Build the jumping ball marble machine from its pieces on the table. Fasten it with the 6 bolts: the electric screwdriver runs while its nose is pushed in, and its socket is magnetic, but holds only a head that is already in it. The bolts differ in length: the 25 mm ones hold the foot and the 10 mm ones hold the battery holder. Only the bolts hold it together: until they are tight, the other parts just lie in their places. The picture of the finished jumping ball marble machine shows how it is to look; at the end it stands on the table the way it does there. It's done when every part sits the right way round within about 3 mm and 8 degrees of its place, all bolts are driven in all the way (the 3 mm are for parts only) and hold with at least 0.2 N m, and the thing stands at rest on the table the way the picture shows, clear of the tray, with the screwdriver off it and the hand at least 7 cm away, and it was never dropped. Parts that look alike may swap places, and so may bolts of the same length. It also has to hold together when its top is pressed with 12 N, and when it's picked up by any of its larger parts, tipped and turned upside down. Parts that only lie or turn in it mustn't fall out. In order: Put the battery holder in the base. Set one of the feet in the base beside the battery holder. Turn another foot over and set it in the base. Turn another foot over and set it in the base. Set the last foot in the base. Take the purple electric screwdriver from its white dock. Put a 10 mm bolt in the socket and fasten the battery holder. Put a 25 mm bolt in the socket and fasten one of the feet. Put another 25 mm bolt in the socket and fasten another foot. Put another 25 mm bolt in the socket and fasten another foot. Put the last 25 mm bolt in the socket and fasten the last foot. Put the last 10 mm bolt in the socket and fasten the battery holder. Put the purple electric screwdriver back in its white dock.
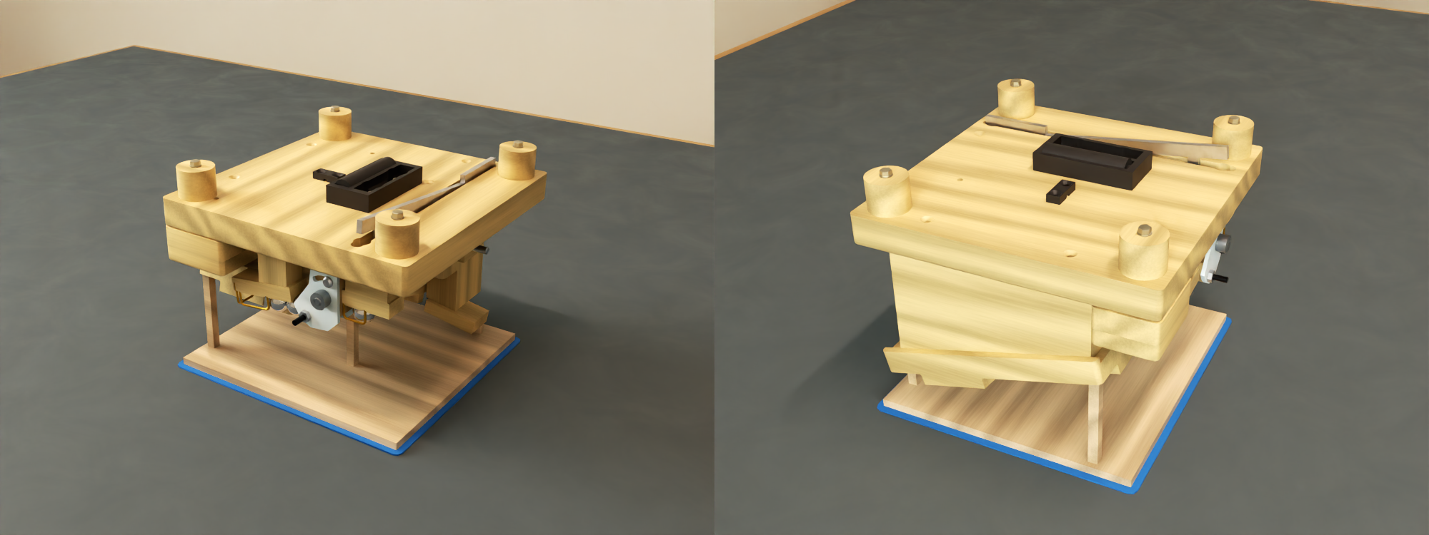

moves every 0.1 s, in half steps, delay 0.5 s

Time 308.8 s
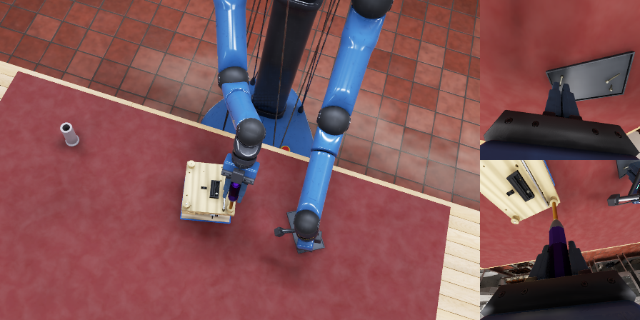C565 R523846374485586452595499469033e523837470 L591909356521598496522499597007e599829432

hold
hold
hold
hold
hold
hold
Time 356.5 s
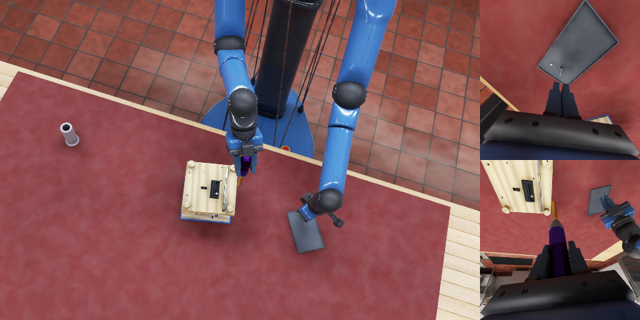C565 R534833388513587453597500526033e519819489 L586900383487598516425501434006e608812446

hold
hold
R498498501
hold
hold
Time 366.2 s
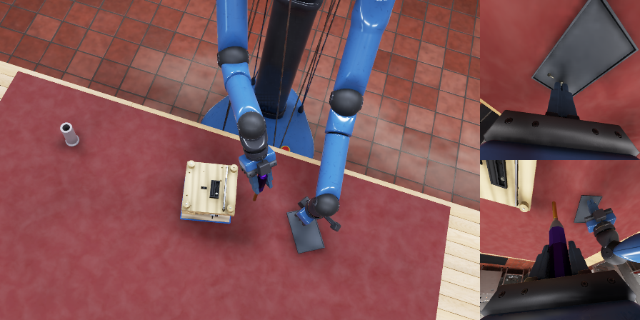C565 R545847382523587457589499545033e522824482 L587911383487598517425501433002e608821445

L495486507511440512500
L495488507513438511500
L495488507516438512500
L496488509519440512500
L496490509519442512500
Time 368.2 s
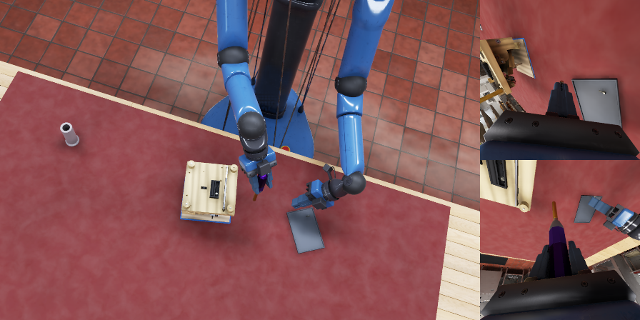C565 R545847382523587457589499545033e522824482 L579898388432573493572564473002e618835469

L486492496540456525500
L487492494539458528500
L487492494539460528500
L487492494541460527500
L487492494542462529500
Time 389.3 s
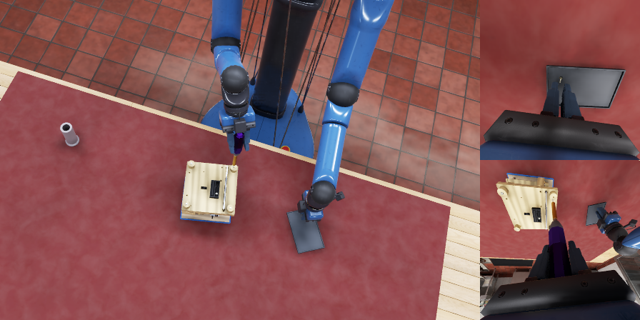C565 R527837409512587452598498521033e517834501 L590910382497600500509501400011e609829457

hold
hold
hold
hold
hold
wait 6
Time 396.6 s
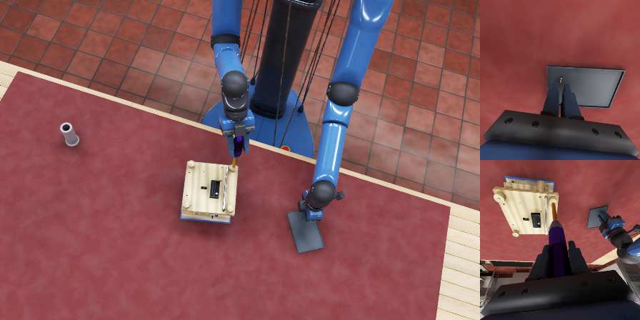C565 R528844410512587451598499521033e517836505 L590910382497600500509500400011e609829457

hold
hold
hold
hold
hold
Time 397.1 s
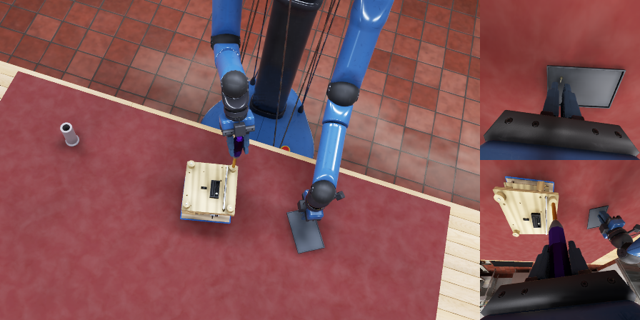C565 R528844410512587452598499521033e517836505 L590910382497600500509500400011e609829457

hold
hold
R503510498
hold
hold
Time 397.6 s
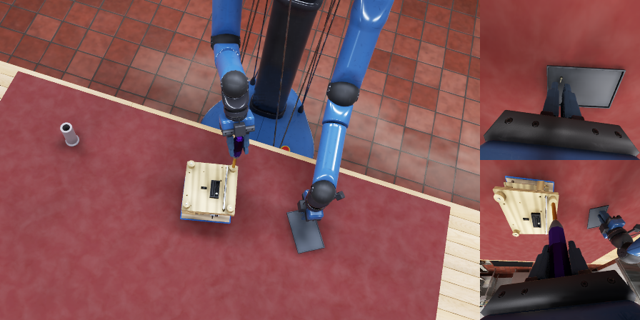C565 R528844410512587451598499521033e517836505 L590910382497600500509500400011e609829457

hold
R499508498
hold
R500510496
R502510496
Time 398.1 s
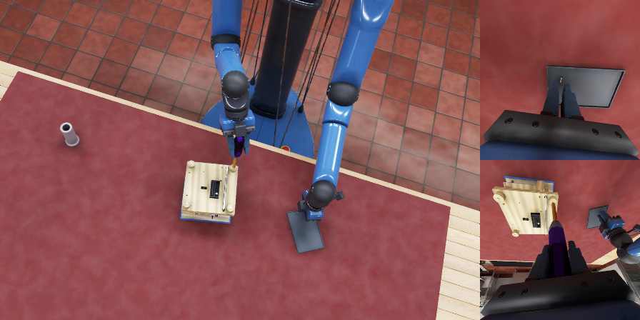C565 R528844409512587451598499521033e517836505 L590910382497600500509500400011e609829457

hold
R503510501
R500508500
R500506500
R500510500
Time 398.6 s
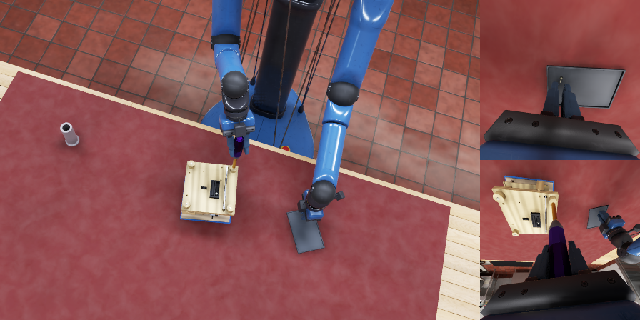C565 R528844409512587451598499521033e517836505 L590910382497600500509500400011e609829457

R501510497
hold
hold
R500508500
hold
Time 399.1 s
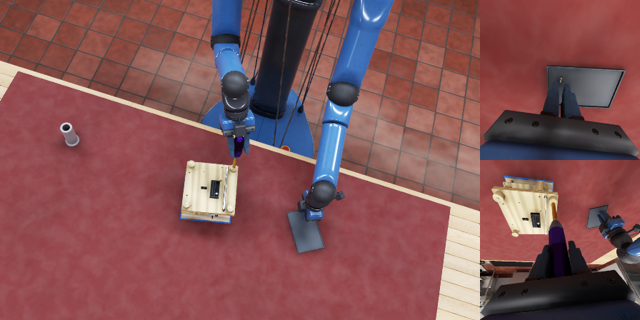C565 R528844409512586451598498521033e517836505 L590910382497600500509500400011e609829457

hold
hold
hold
R502510499
hold
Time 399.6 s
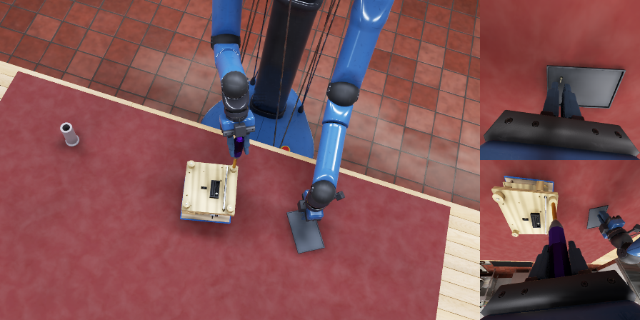C565 R528844409512587451598498521033e517836505 L590910382497600500509500400011e609829457

hold
hold
hold
R500510500
hold
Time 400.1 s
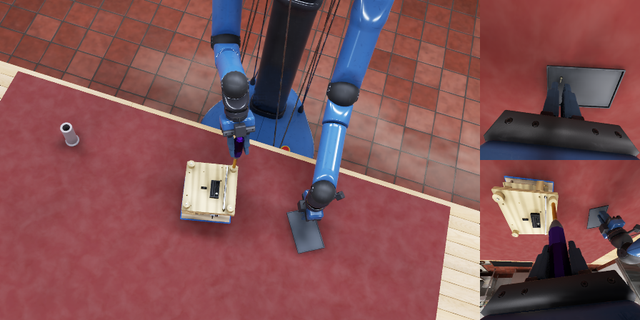C565 R528844409512587451598499521033e517836505 L590910382497600500509500400011e609829457

hold
hold
hold
R502510499
hold
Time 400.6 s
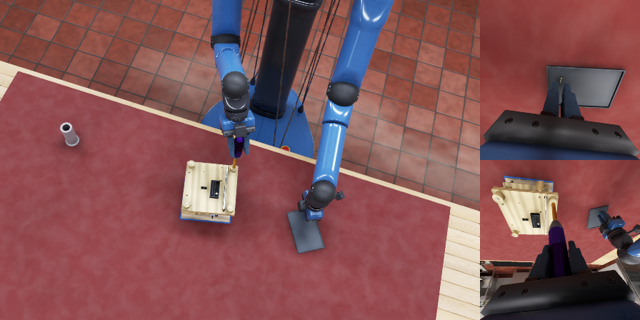C565 R528844409512587451598499521033e517836505 L590910382497600500509500400011e609829457

hold
R500510500
hold
hold
hold
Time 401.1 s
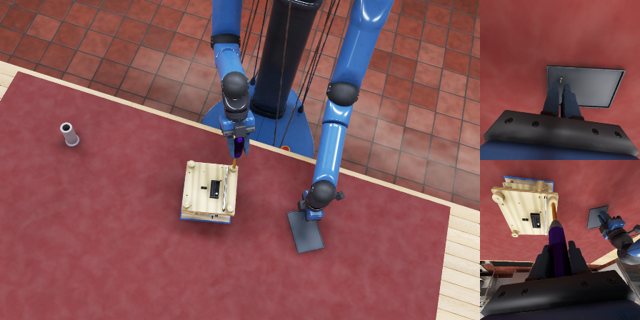C565 R528845409512587451598499521033e517836506 L590910382497600500509500400011e609829457

hold
hold
R500510500
hold
hold
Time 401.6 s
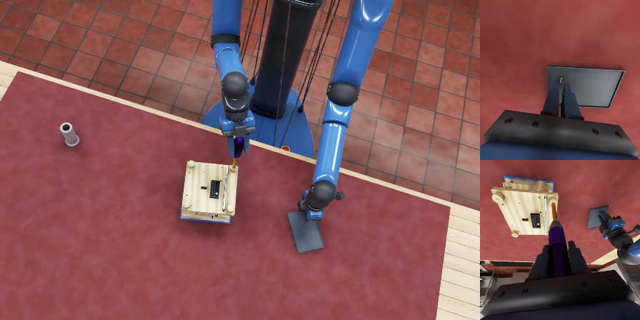C565 R528845409512587451598499521033e517836506 L590910382497600500509500400011e609829457

hold
R502510499
hold
hold
hold
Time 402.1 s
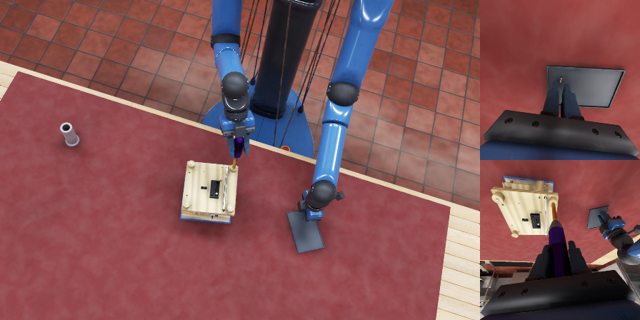C565 R528845409512586451598499521033e517836506 L590910382497600500509500400011e609829457

R500510500
hold
hold
hold
hold
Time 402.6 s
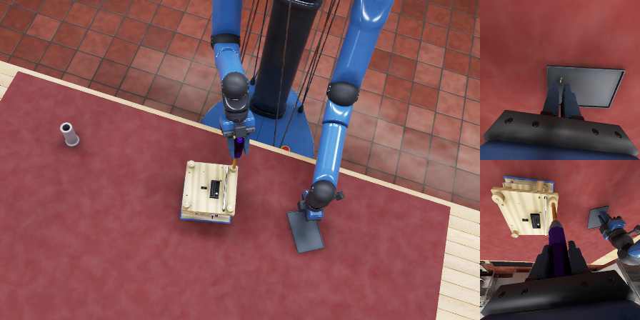C565 R528845409512587451598499521033e517836506 L590910382497600500509500400011e609829457

R502510499
hold
hold
R500510500
hold
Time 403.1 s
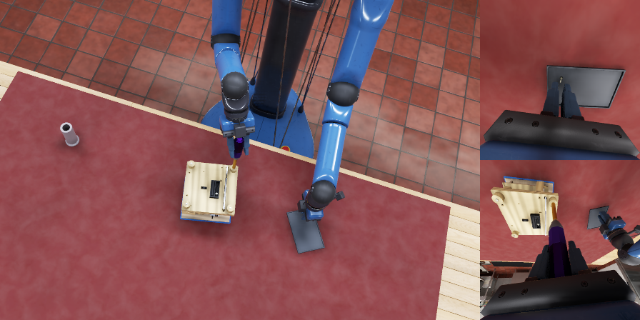C565 R528845409512587451598499521033e517836506 L590910382497600500509500400011e609829457

hold
hold
hold
hold
hold
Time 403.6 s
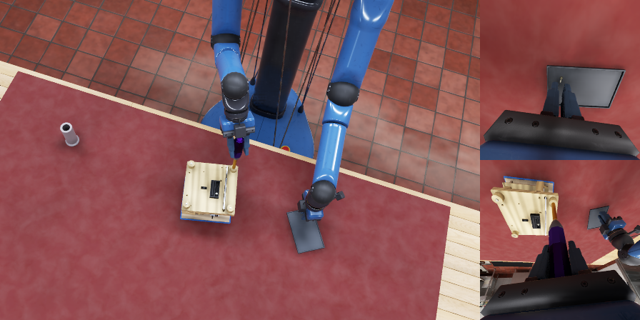C565 R528845409512586451598499522033e517836506 L590910382497600500509500400011e609829457

hold
hold
hold
hold
hold
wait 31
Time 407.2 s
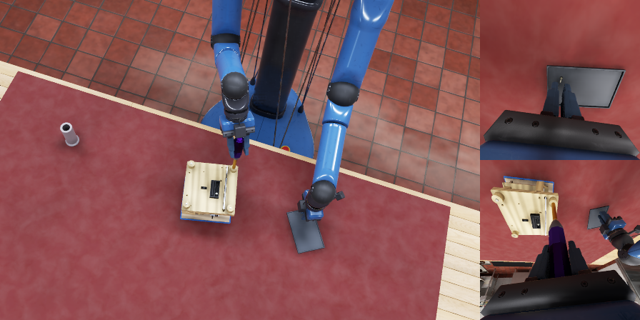C565 R528845409512586451598499521033e517836506 L590910382497600500509500400011e609829457

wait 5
R502508499 L500502500
R502500499 L500506500
R500490500 L501510502
R500478500 L503514501
R500466500 L503516501500502500500
R501468502 L501510502
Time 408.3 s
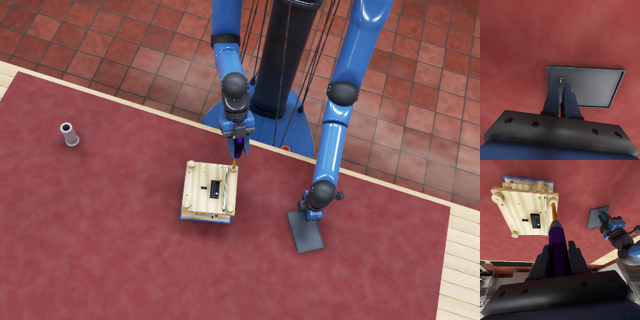C565 R528845409512586451598499521033e517836506 L590910382497600500509500400011e609829457

R501480502 L501506502
R501490502
hold
L498502501500500500489
hold
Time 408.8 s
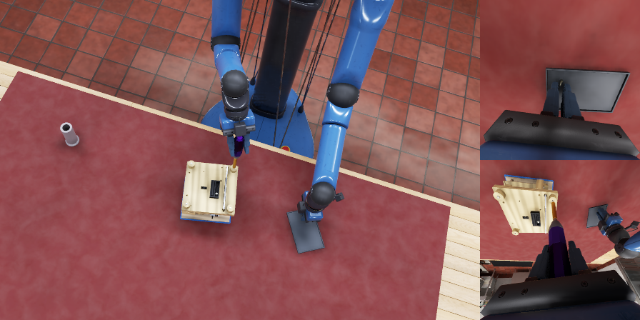C565 R528841409512587452598498521033e517835504 L591913382497600500508501400011e609828456

hold
hold
hold
hold
L501500502
hold
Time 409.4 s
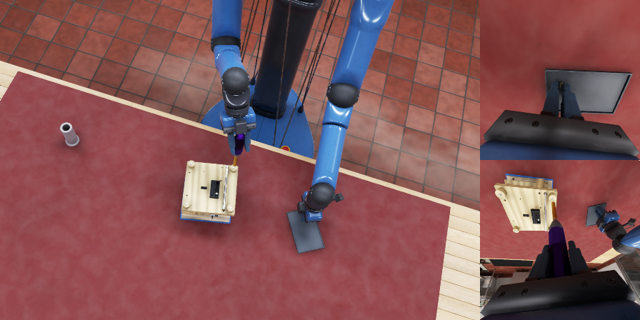C565 R528839409512587452598498521033e517835502 L591914382497600500508500400011e609828456

hold
hold
hold
hold
hold
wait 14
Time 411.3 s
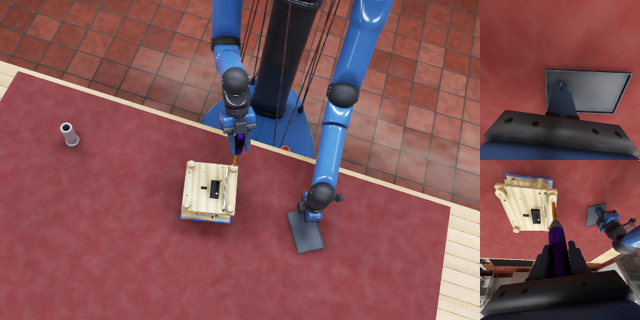C565 R528839409512587452598498521033e517835502 L591914382497600500508500400002e609828456

hold
L501498502
L501492502
L500488500
L498486501
L498484501
L497482499502494503500
L497482499504484507500
L497482499503470512500
L494482501505458520500
L492482502510450525500
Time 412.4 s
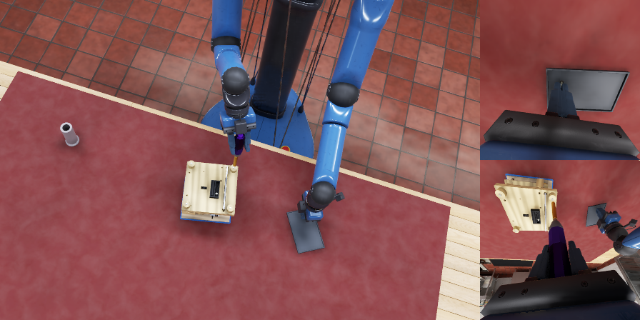C565 R528839409512587452598498521033e517835502 L591912383497600500508500400002e609829457

L492480502512446525500
L494480501512444525500
L491480501515444526500
L491480501518444527500
L491480501519446526500
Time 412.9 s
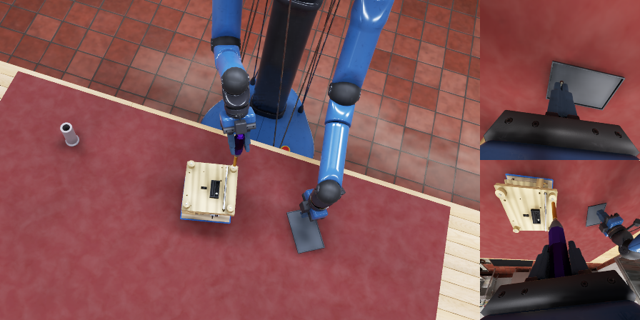C565 R528839409512587452598498521033e517835502 L589907382487599501529505405002e611830458

L489480502521448525500
L489480502522448526500
L488482503525448527500
L487482501527448526500
L486480499527450526500
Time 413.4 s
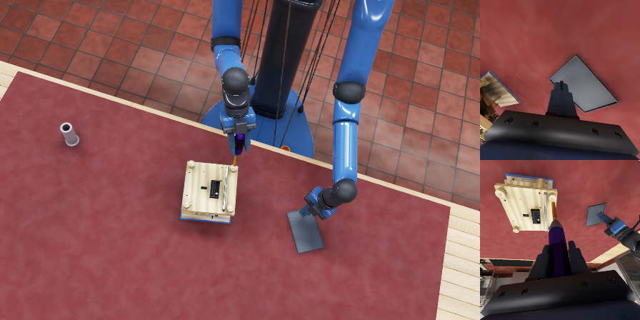C565 R528839409512587452598498521033e517835502 L587902383463593500571529435002e615831460

L486482499529450527500
L483486503532452528500
L481488504532454528500
L480490502533454529500
L480492502533456529500
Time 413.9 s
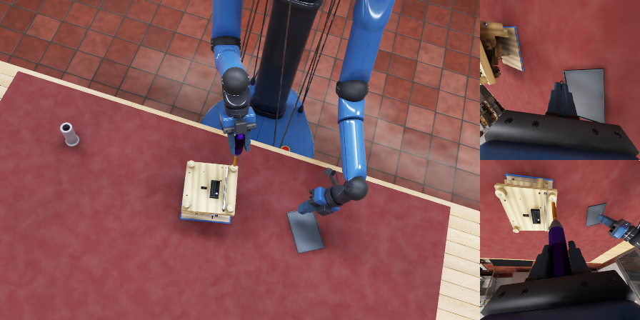C565 R528839409512587452598498521033e517835502 L583897383442581496581557486002e618832464

L480496502536458530500
L481496499537458532500
R505492497500498500500 L481496499537460532500
R513488490500496500500 L482498501537462532500
R528488477500492500500 L481498499538462534500
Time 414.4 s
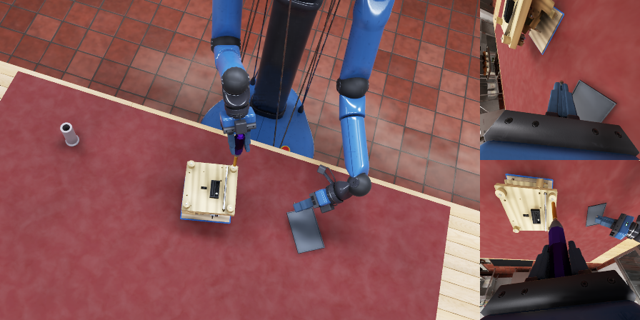C565 R528839409512587452598498521033e517835502 L578893383426566487557572540002e619834468

R543492463500488500500 L483498498540462533500
R560496447500486500500 L483498498541464534500
R571502436500486500500 L482498497539466535500
R575508434500484500500 L484496496537470536500
R575512434499484498500 L485494495536472535500
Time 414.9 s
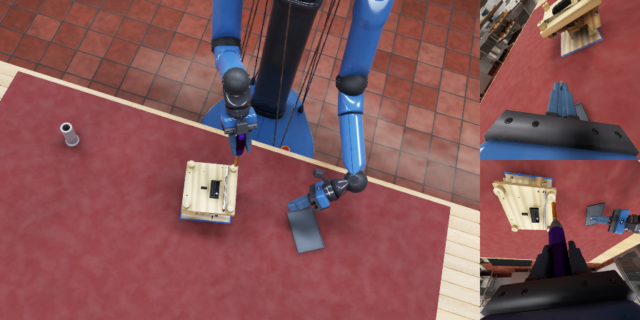C565 R529838408513587452597498523033e517834501 L573892383416549476513560579002e619835472

R570514437499486498500 L484496496530478529500
R563516445500486500500 L484496496521484520500
R551518457500490500500 L485496495510492510500
R540518465499494498500 L486498496502498503500
R525516479 L489496497
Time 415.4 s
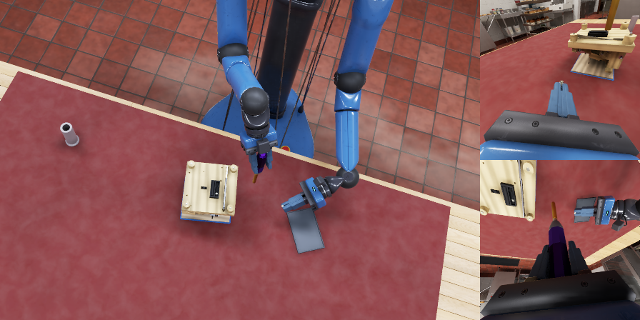C565 R546838393519587454593498536033e523828487 L568891382413532463469522592002e618836475

R513512490500498500500 L492496498500500500500
R504504495 L495496499
L496498500
hold
hold
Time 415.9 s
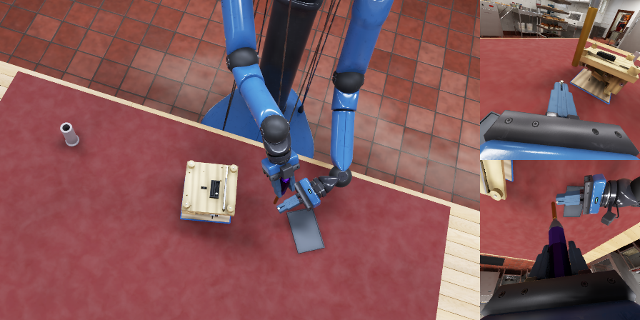C565 R562844378524587457589497545033e529820476 L564891380414525456455500589002e617836475

hold
R501498502
hold
hold
hold
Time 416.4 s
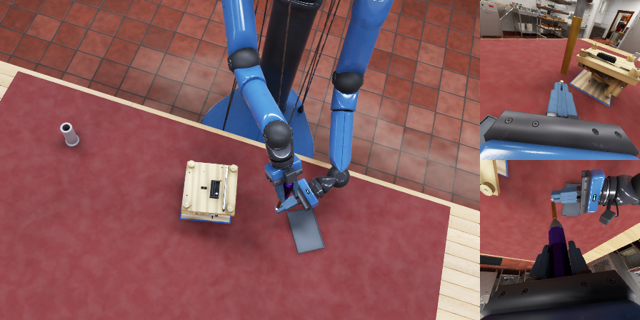C565 R564846376525587457589497546033e530818475 L562890380414525456455500589002e617836475

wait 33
R498500501
R498506501
R498512501
R498514501
R498512501
R499508503 L500498500
R501502502
hold
hold
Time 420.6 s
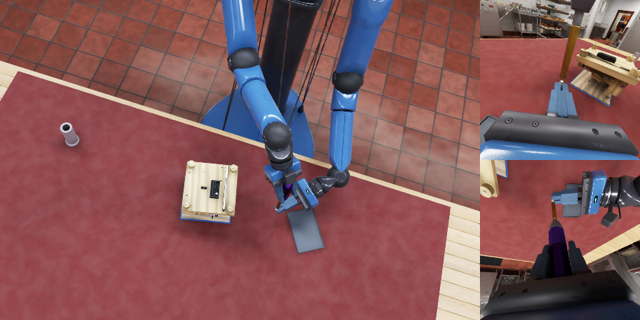C565 R564848376525587457589497546033e530819476 L562890380414525456455500589002e617836475

hold
hold
hold
hold
hold
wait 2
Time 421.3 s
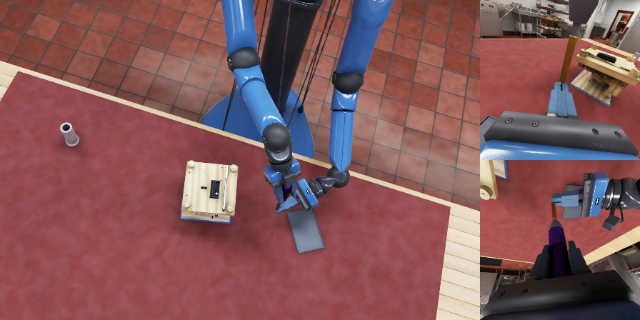C565 R564850376525587457589497546033e530819476 L562890380414525456455500589002e617836474

R498498501
R498500501
R501500502
R501500502
hold
R498500501
hold
R497498499500506500500
R497498499500522500500
R497498499500534500500
R498500501500538500500
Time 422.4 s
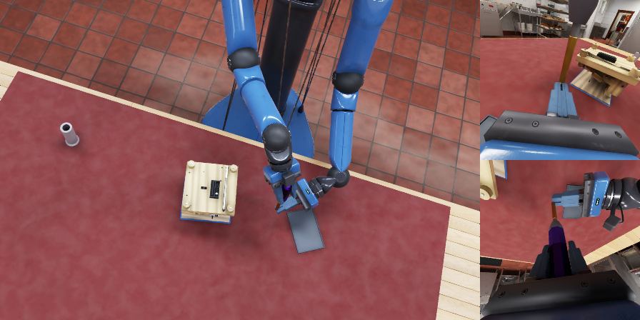C565 R564851376525587457589498546033e530819476 L562890380414525456455500589002e617836474

R496500500500538500500
R496498500500538500500
R496498500500538500500
R496498500500538500500
R496498500500538500500
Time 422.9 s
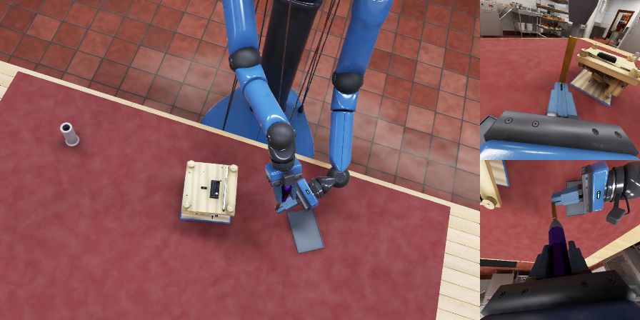C565 R563851376517587454596497529033e531820477 L562890380414525456455500589002e617836474

R497498502500538500500
R497498502500538500500
R497498502500536500500
R495498503500536500500
R495498503499538498500
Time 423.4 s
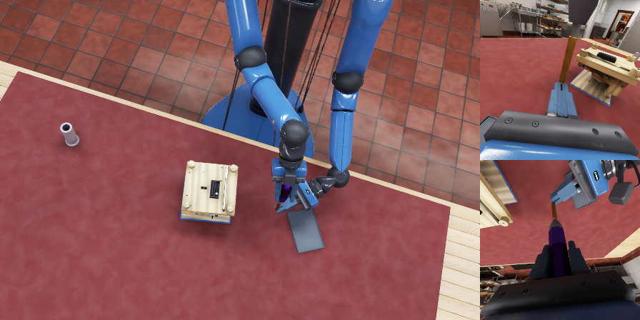C565 R562851376498587451600497492033e535819478 L562890380414525456455500589002e617836474

R497498502500532500500
R498498501500516500500
hold
hold
R501496502498500501500
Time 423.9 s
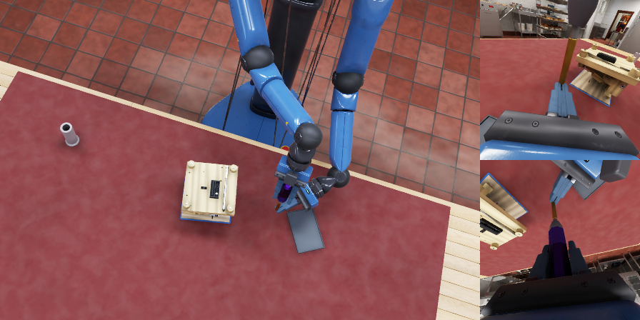C565 R560851376481587455590498457033e540815475 L562890380413525456455500589001e617836474

hold
hold
R500498500
hold
hold
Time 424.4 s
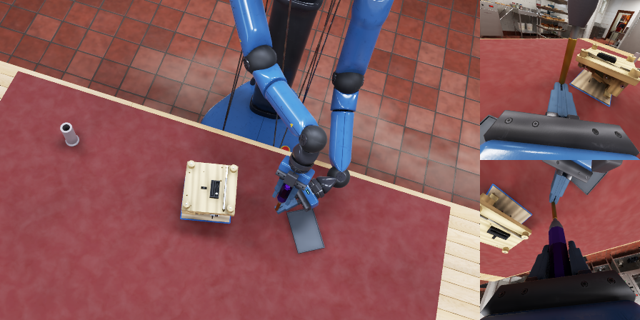C565 R560851376476587457585498447033e542813473 L562890379414525456455500589002e617836474

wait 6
L499500503500500500515
L499500503500500500511
hold
L500498500
hold
R494494501 L506496503
R484490500 L514494508
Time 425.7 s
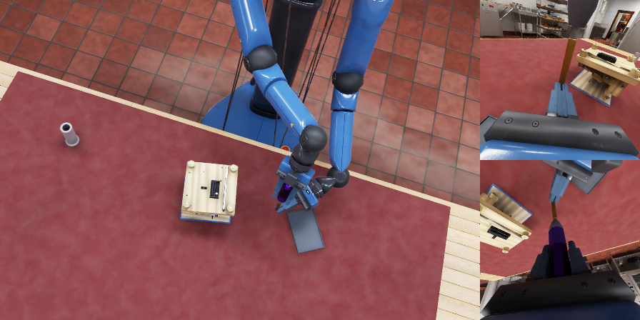C565 R560851376475587457585498447033e542813473 L562890380414525456455500589002e617836474

R466486506 L524488514
R450480513 L534482519500500500512
R434476522 L542476524
R423472526 L545474525500500500536
R417472532500502500500 L540484521
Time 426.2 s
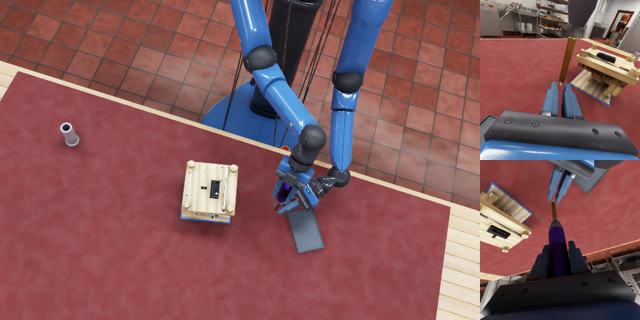C565 R559850376475587457585498447033e542813473 L563890380414525456455500589013e617836475

R419474535 L531496517500500500527
R420478537 L518506511
R419478535 L506508503
R419482535 L503506501
R423488535
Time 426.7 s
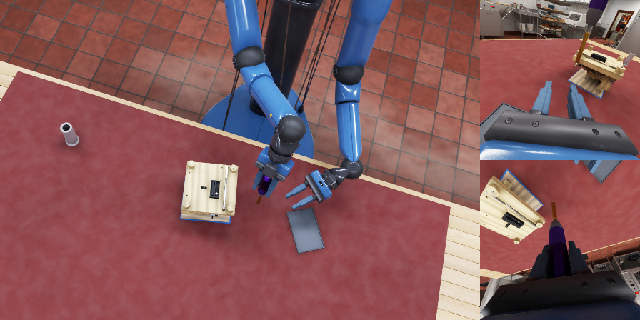C565 R542845381476587457585497447033e534819477 L574885386414525456455500589040e619838484

R436502530
R455514522
R476518511
R493516504
R501510502
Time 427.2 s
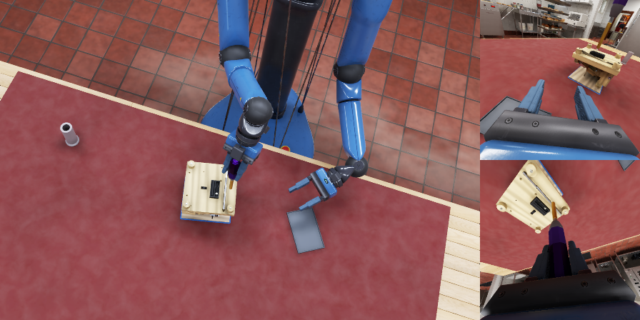C565 R519839391476587457584497447033e524826485 L577886387414525456455500589060e620838485

R503504501
R501500502
hold
R501500502
hold
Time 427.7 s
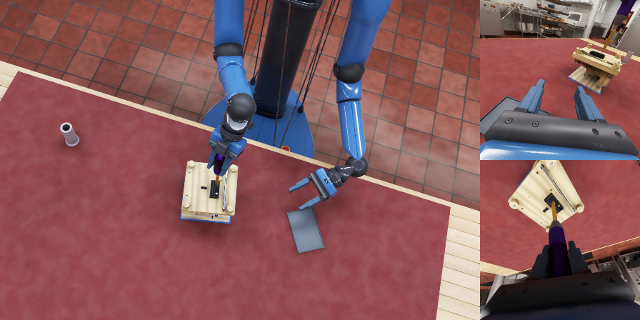C565 R511843395475587457584497446033e519829490 L577886387414525456455500589060e620838485

hold
hold
hold
hold
hold
